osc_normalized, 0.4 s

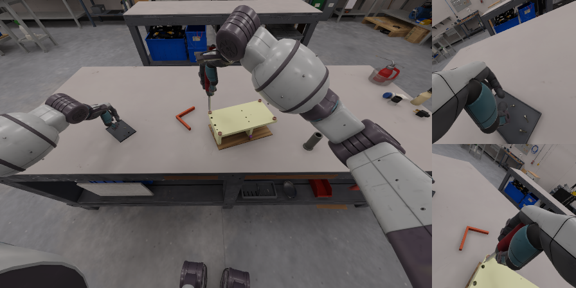R 733 110 263, 6 7 -100, 84 53 9, 24, tips 22 34 153, 34 78 155, 9 78 154. L 672 596 49, 10 -10 -99, -88 -47 -4, 1, tips 24 -42 133, 27 -74 135, 9 -54 93. Base. Head 8 54. Camera 215 9 599, 58 8 -81, 14 -99 0

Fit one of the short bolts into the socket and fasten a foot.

[0.003, -0.013, -0.065, -0.003, -0.009, 0.016, 0.86, 0.000, 0.000, 0.000, 0.000, 0.000, 0.000, 0.000, 0.000, 0.000, -0.005, 0.028, -0.068, 0.012, 0.024, 0.029, 0.97, 0.000, 0.000, 0.000, 0.000, 0.000, 0.000, 0.000, 0.000, 0.000, 0.000, 0.000, 0.000, 0.000, 0.000]
